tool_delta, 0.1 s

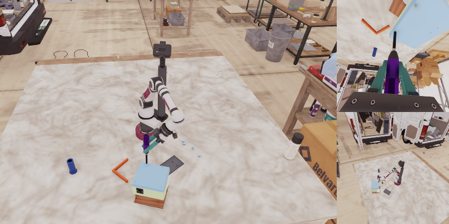R -91 972 900, -69 70 -18, 26 0 -97, 30. Camera 1292, 2 63 78, 100 -3 0

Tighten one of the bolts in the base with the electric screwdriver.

R502499501500500500470
